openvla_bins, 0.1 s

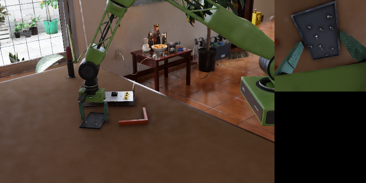R -199 120 1540, 4 92 39, -98 -4 20, 104. Base. Camera 725, -4 -92 -39

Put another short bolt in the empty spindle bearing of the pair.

128 123 125 125 125 128 255 128 128 128
